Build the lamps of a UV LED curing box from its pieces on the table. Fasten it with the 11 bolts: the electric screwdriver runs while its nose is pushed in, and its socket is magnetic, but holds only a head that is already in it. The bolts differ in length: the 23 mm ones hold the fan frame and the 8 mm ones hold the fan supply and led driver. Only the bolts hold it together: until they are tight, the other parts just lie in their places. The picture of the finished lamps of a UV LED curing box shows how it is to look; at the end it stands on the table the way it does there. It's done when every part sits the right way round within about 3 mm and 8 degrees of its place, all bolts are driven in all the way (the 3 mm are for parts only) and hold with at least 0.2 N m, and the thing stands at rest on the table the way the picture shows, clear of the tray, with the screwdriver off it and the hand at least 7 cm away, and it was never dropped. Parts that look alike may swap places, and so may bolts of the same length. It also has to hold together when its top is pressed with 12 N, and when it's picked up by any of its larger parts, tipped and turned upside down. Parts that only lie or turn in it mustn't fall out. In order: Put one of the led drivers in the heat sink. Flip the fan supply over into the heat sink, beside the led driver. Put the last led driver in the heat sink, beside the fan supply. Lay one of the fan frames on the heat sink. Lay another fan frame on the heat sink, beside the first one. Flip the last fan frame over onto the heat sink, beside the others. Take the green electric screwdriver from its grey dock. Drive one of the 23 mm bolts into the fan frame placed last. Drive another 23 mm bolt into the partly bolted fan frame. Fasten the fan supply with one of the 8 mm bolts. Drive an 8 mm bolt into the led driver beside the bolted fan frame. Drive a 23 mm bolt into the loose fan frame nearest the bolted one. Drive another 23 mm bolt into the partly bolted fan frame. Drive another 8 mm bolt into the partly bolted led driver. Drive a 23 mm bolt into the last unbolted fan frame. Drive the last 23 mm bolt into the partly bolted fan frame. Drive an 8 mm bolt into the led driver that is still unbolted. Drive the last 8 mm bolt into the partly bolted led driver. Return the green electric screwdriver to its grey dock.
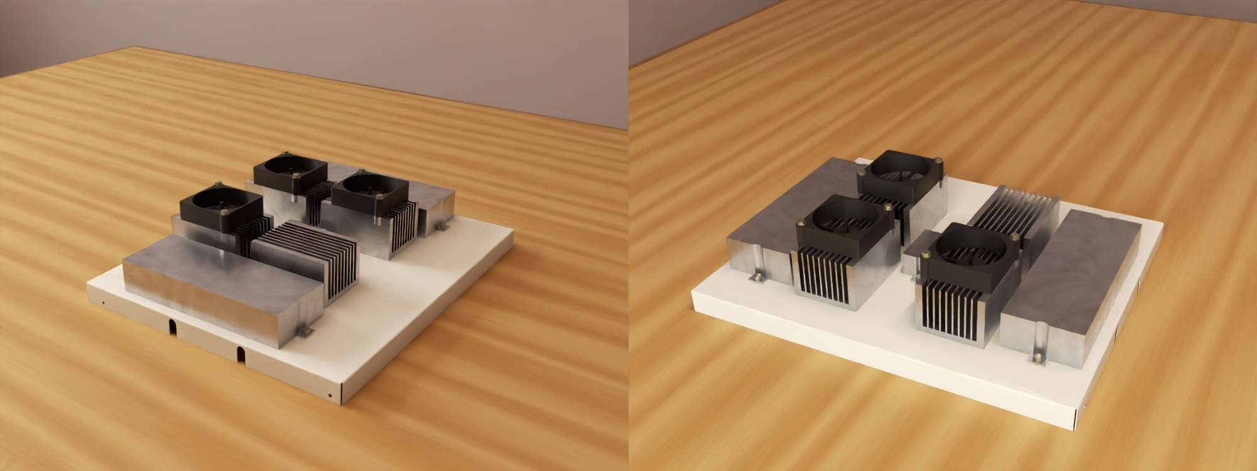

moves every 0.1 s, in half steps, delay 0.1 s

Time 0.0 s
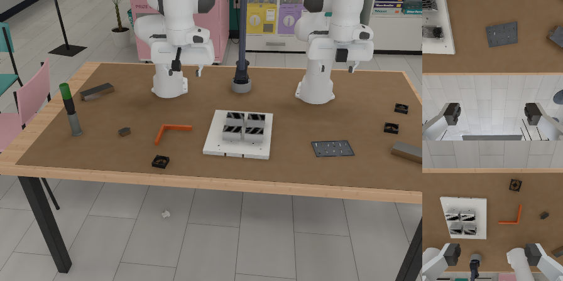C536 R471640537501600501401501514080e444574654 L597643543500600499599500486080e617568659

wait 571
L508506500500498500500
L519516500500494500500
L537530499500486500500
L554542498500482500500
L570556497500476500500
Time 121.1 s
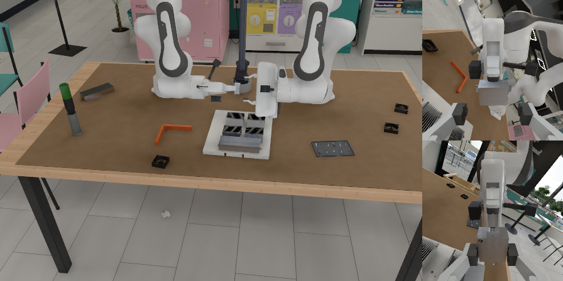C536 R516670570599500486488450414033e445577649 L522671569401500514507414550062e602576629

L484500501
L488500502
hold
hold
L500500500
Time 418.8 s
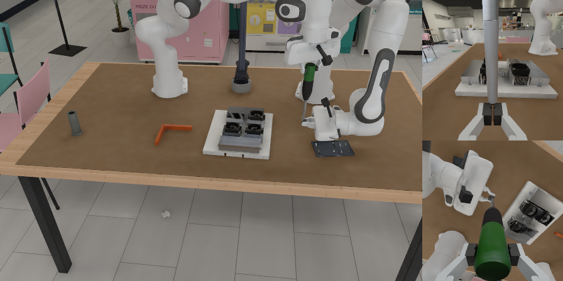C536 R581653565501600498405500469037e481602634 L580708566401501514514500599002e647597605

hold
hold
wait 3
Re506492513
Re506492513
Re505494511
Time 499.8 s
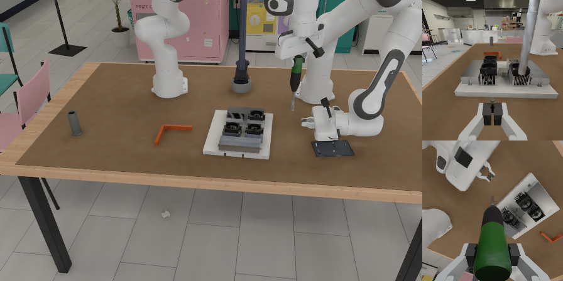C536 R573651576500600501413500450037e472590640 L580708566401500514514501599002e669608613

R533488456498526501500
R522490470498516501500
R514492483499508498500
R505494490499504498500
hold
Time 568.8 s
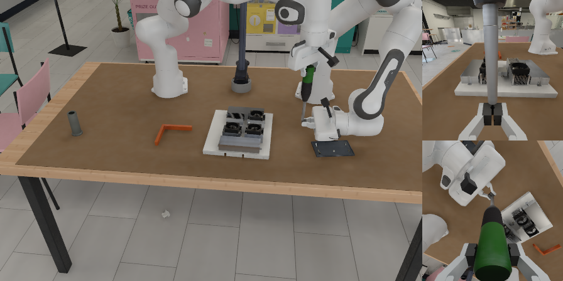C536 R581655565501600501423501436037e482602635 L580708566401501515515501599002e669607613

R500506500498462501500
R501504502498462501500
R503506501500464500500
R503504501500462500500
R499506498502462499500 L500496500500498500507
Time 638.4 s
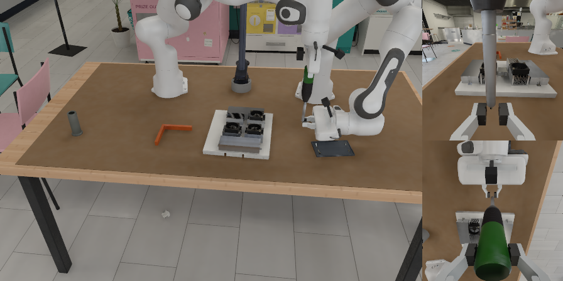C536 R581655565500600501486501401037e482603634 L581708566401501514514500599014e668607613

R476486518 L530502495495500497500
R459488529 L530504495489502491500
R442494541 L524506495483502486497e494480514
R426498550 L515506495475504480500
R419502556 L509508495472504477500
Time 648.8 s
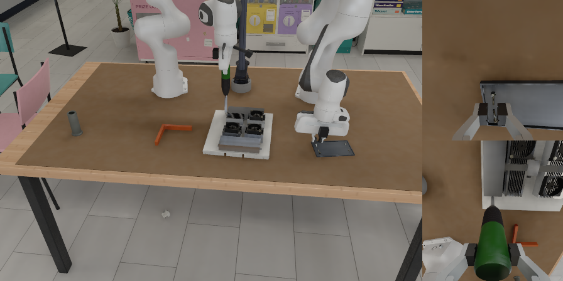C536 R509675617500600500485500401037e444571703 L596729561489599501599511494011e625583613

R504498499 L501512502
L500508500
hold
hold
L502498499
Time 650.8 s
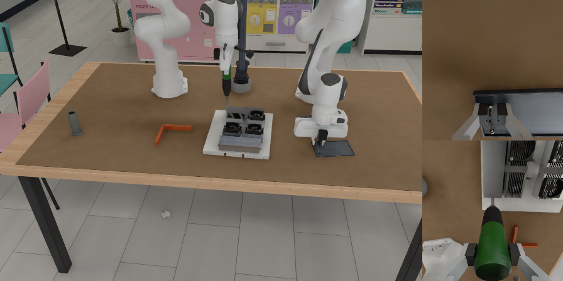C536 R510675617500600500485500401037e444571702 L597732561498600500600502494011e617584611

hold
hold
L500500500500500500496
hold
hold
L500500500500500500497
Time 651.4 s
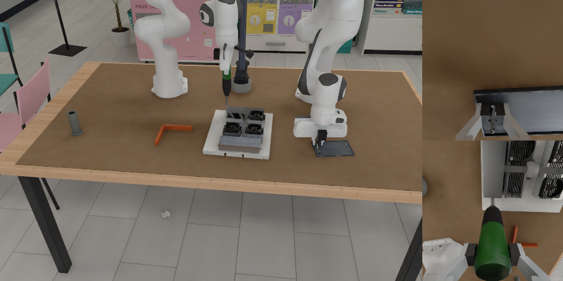C536 R510675617500600500485500401037e444571702 L597732561500600500600500494006e615584611

hold
hold
L500500500500500500507
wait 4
L501500502
L503498501
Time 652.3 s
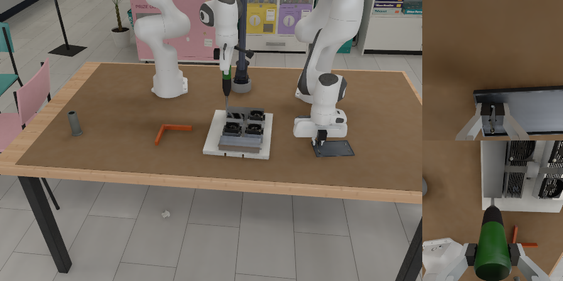C536 R510675617500600500485500401037e444571702 L597732561500600500600500494006e615584611

L505498503
L506500500
L504502501
L504502499500500500514
L502500499500500500504
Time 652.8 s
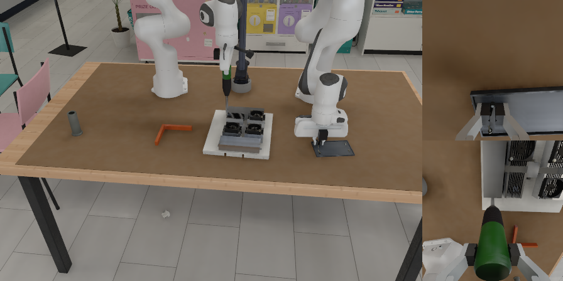C536 R510675617500600500485500401037e444571702 L598732561500600500600500494006e616584611

hold
hold
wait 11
R502500499
R502504499
R500504500
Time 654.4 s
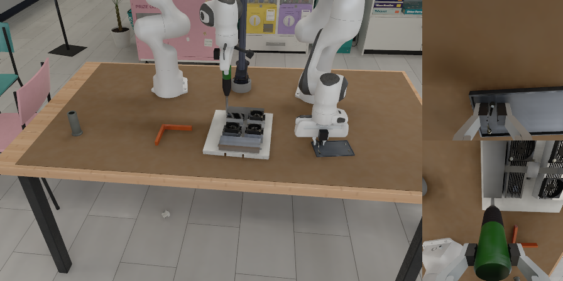C536 R510675617500600500485500401037e445571702 L598732561500600500600500494010e616584611

R500504500
R500504500
R500504500
R500504500
R500504500
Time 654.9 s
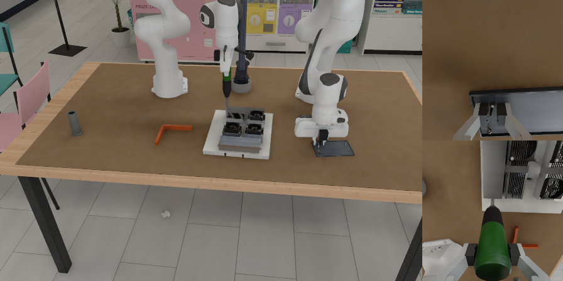C536 R510677617500600500485500401037e445570700 L598732561500600500600500494010e616584611

R500506500
hold
hold
hold
hold
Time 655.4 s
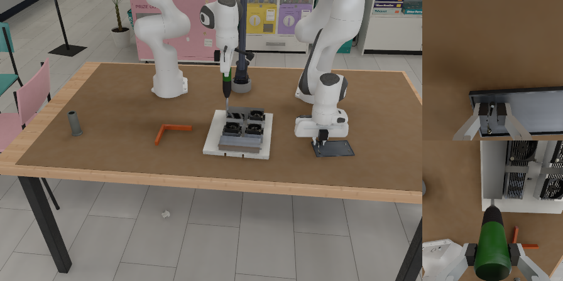C536 R510677617500600501485501401037e445570700 L598732561500600500600500494010e616584611

hold
hold
hold
Re491498490
hold
hold
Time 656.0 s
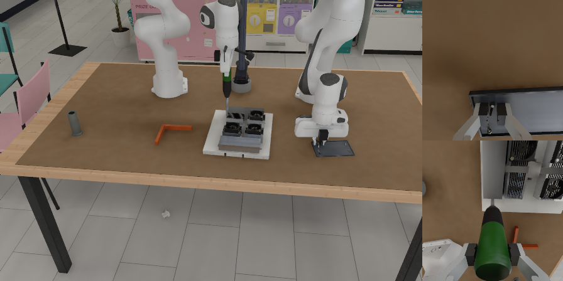C536 R510677617500600501485501401037e445570699 L598732561500600500600500494010e616584611

hold
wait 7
R498504501 L499500498500504500500
R498506501 L499500496500508500500
L498498494500512500500
R500506500 L498498492500514500500
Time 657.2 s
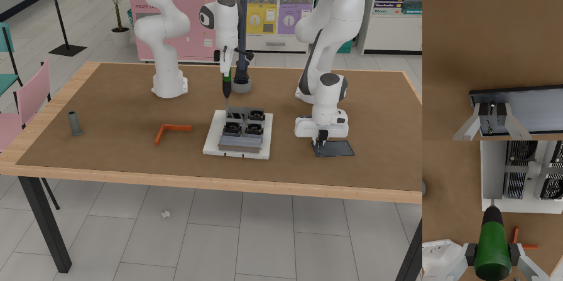C536 R510677617500600501485501401037e444570699 L598732561500600500600500492010e616584611

R500506500 L497498490500514500500
L498502492500512500500
R498508501 L499504496
L499504498500502500500
L499502498
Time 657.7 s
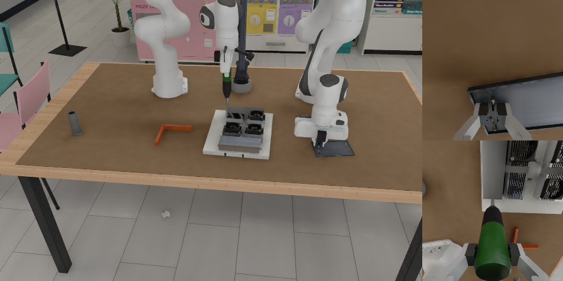C536 R510678617500600501485501401037e444570698 L598732559500600500598500481010e617585610

L500502500
hold
R498508501
hold
hold
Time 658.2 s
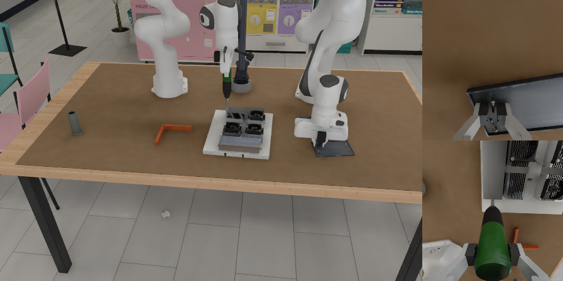C536 R510678617501600501485501401037e444570698 L598732559500600500598500481010e617585610

hold
R498508501
hold
hold
hold
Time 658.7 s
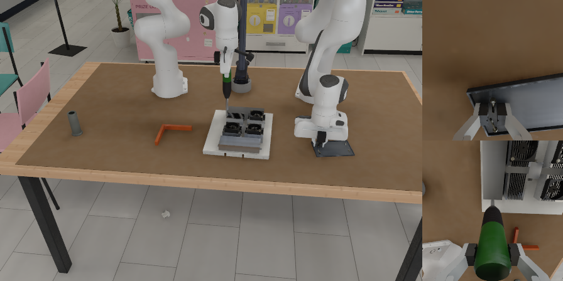C536 R510678617501600501485501401037e444570698 L598732559500600500598500481010e617585610

R498508501
hold
hold
R497506499
hold
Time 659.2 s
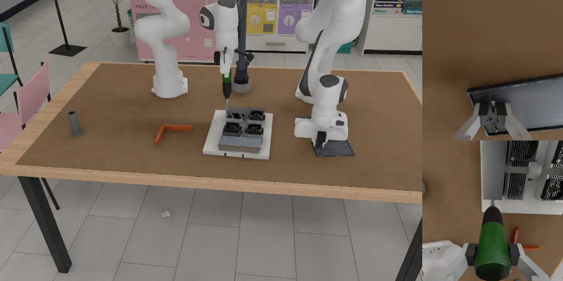C536 R510679617501600501485501401037e444570698 L598732559500600500598500481010e617585610

hold
hold
hold
hold
hold
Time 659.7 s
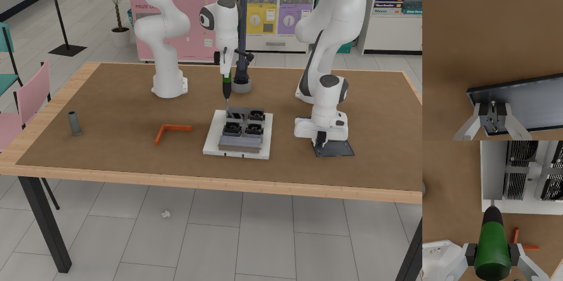C536 R510679617501600501485501401037e444570698 L598732559500600500598500481010e617585610

hold
hold
hold
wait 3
L500500500500500500497
hold
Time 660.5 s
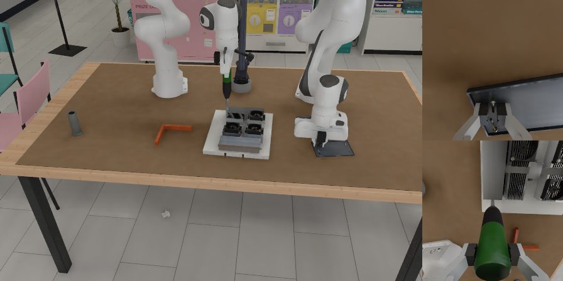C536 R510679617501600501485501401037e444570698 L598732559500600500598500481010e617585610

hold
L500500500500500500497
hold
hold
hold
hold
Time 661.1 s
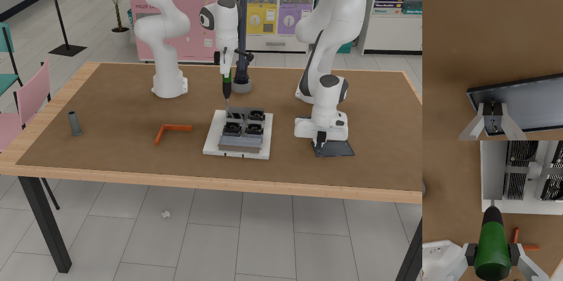C536 R510679617501600501485501401037e444570698 L598732559500600500598500481002e617585610

L500500500500500500507
hold
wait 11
R498504501 L500496500
R498502501 L502488499
R498498501 L500474500
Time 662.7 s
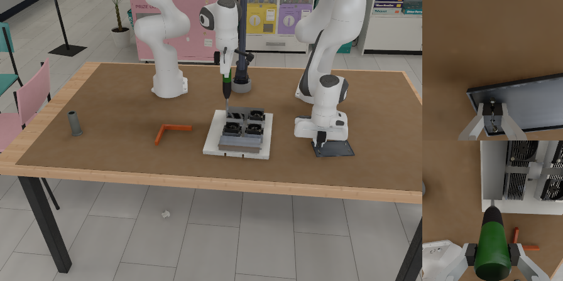C536 R510678617501600501485501401037e444570698 L598732559500600500598500481002e617585610

R498492501 L499460498501498502500
R498488501 L496452499502492508500
R498480501 L496454499504486513500
R498468501499502503500 L494468500506482519500
R499458498500504500500 L493482498507476523500
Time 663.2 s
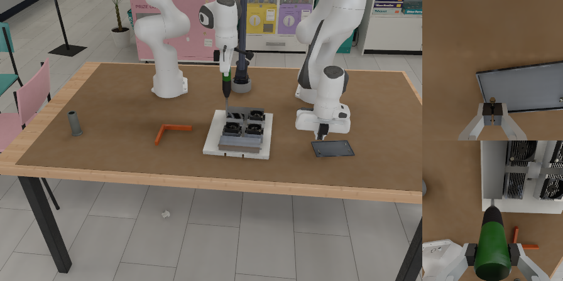C536 R509676617501600501485501401037e443570700 L597722559495600500599505486002e620579619

R499446496500510500500 L492490500508474525500
R504434492500518500500 L492492500510472526500
R520434483500524500500 L492494500512472526500
R536446474500528500500 L492494500512474526500
R555464462500530500500 L492492500512474526500e549510502
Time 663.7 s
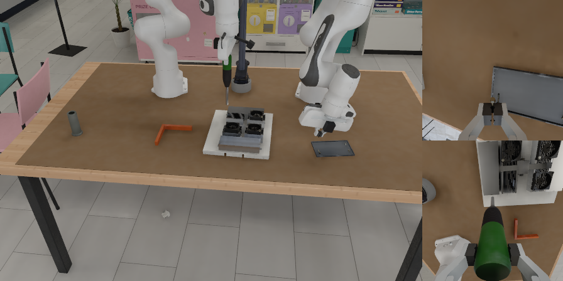C536 R511662615501600500473500404037e442571705 L595719559473596504596527511002e629579621

R569478451500530500500 L494492502515474527500
R579484444500530500500 L494492502517474526500
R583484445499530498500 L495492504518476526500
R583484445499530498500 L494492506520478525500
R583486443499530498500 L494492506521478527500
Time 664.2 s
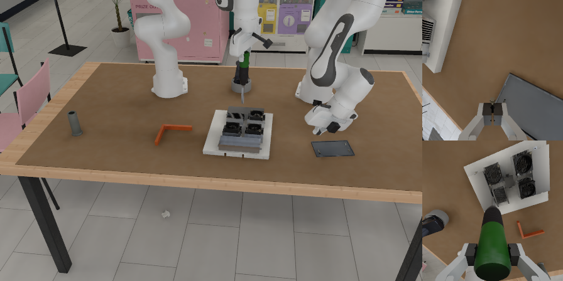C536 R529656603500600500447500415037e450569687 L594717560450587507582544537002e640581622

R582486441499530498500 L494494506521478527500
R582486441499530498500 L494494508522478525500
R582486439499530498500 L494492508524480524500
R582486441499530498500 L494492506524482524500
R578486442499530498500 L494492506525482526500
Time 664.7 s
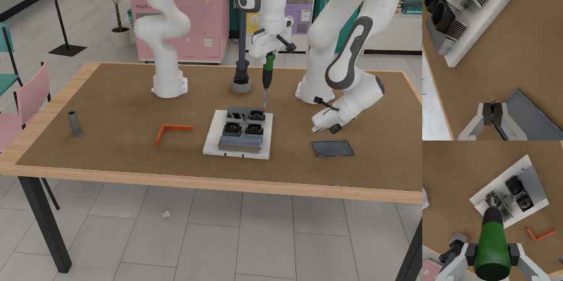C536 R550653587499600500425500434037e457575660 L592715561431571511561550561002e649585622

R577484445499530498500 L492492507527482525500
R579484444499530498500 L494492506527484525500
R579486444499528498500 L494492506527486525500
R574490450499526498500 L494492506529486525500
R564490455499522498500 L494492506530488524500
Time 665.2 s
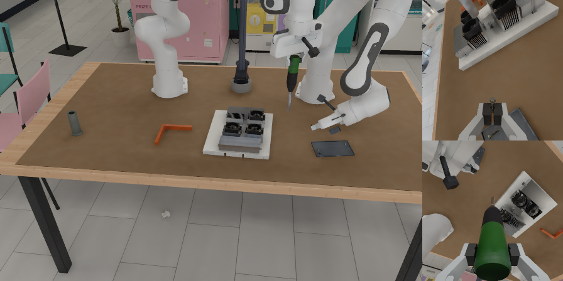C536 R571649572499600501410500457037e471590640 L590713563415551513539544581002e658591621

R547492469499516498500 L495490504530488524500
R527494479497510499500 L493490504529490525500
L494490502529492525500
R503496497 L494490502530492524500
L494490502532494523500
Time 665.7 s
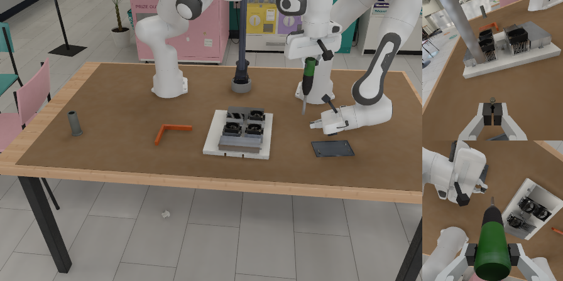C536 R581648565500600500405500469037e483603634 L588711564405528515522527594002e665598619

L493490504530496522500
L487492504527498521500e527538492
L482494503522496518500
L476496503517498514500
L474498504511498509500
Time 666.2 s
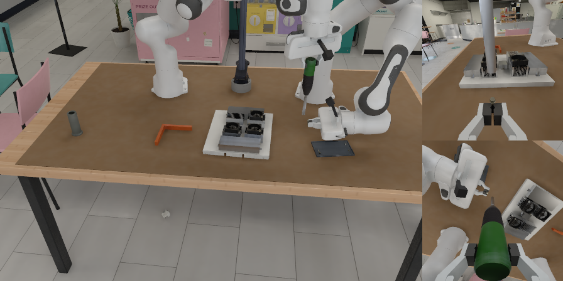C536 R581648565500600500405500469037e483603634 L585708565401505515515504599002e671607616

L476498503
L482498503
hold
hold
hold
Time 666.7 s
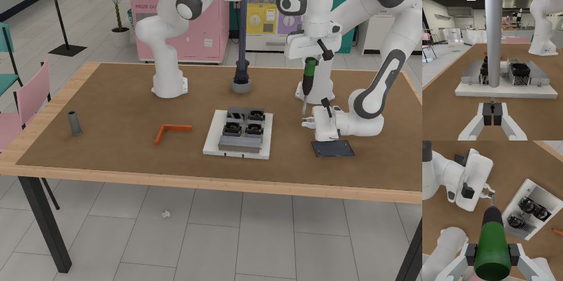C536 R581648565500600500405500469037e483603634 L580708566401501514514500599002e672609615

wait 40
R500498500
R500500500
R500506500
R500510500
R499514498
R499514498
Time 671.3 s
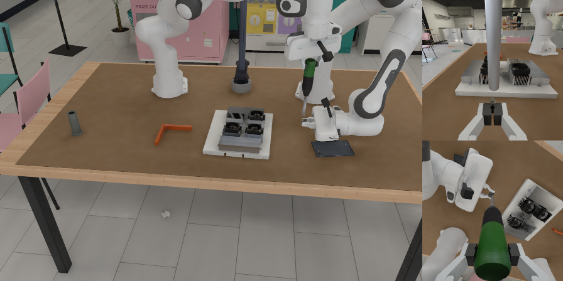C536 R581650565500600500405500469037e483603634 L580708566401501514514500599002e672609615

R499512498
R500506500
hold
R500498500
hold
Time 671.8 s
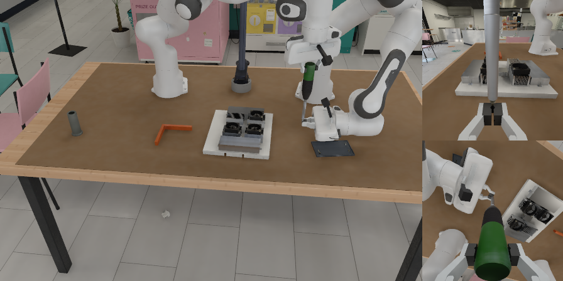C536 R581652565500600500405500469037e482603634 L580708566401501514514500599002e672609615

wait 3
R500498500
R500500500
R500502500
R500502500
R500502500
R500504500
R500506500
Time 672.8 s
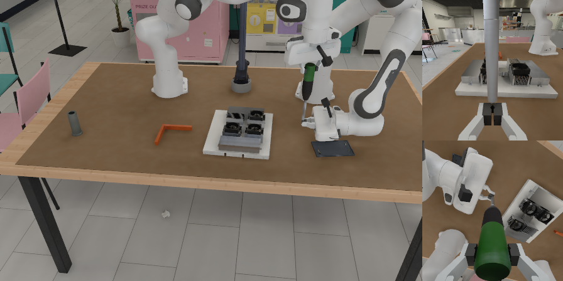C536 R581653565500600500405500469037e482603634 L580708566401501514514500599002e672609615

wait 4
R500502500
hold
hold
hold
Re505496509
hold
hold
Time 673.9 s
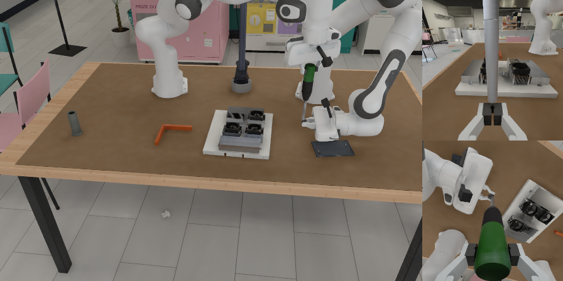C536 R581654564500600500405500469037e483603634 L580708566401501514514500599002e672610615

hold
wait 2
R500504500500498500500
R500506500500494500500
R500508500500488500500
R500508500500480500500
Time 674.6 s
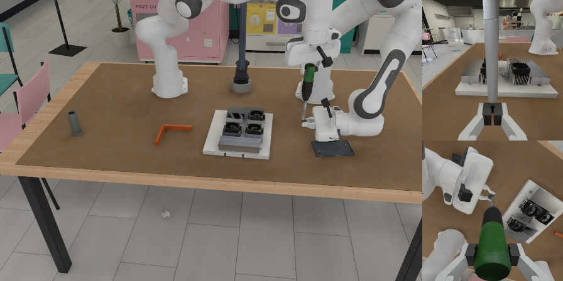C536 R581654565500600500405500467037e483603635 L580708566401501514514500599002e672610615

R500506500500472500500
R500506500500464500500
R503506501500462500500 L498496501500500500490
R503502501500460500500
R502504499500460500500
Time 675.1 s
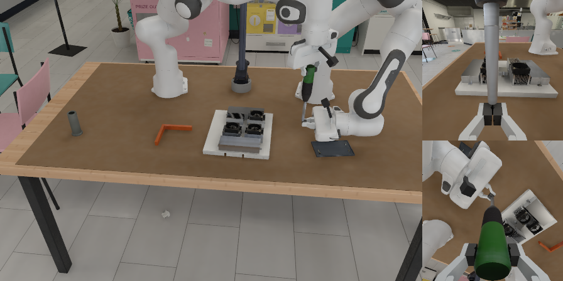C536 R581655565500600500418500443037e482603634 L580708566401501514514500599000e672609615

R500504500500462500500
R500504500500462500500
R500504500500460500500
R500504500502460499500
R502502499500462500500
